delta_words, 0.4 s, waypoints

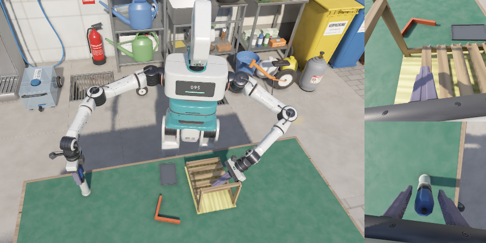R -470 1246 820, -1 100 0, -9 0 100, 64. L 230 1308 823, -68 69 -24, -33 0 94, 0. Base. Camera 1395, 3 71 71, 100 -4 0

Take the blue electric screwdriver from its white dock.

R down 3 tipaway 0 L right 0 tipaway 0 B500500500
